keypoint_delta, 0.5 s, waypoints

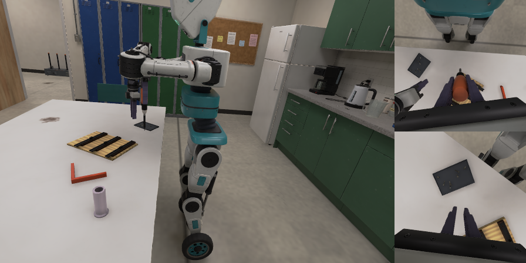R -366 477 1253, 0 100 0, 52 0 -85, 22. L -250 311 1063, 1 100 0, 32 0 -95, 35. Base. Camera 578, 4 40 92, 99 -11 0

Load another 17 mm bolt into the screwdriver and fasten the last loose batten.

R496499485500501500502501502 L503499489497500509500500490 B500500363
